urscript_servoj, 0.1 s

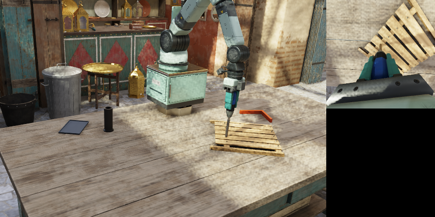R joints 0 35 3 117 -9 28 -2, 428 -23 168, 1 -4 -100, -22 97 -4, 32. Camera 1391 -1048 645, -77 54 -35, 56 83 4
servoj([0.0069, 0.6072, 0.0561, 2.0439, -0.1586, 0.4836, -0.0407])
rq_move(167)

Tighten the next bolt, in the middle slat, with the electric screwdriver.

servoj([-0.2137, 0.6122, -0.0905, 2.0616, -0.2437, 0.4693, 0.1459])
rq_move(194)
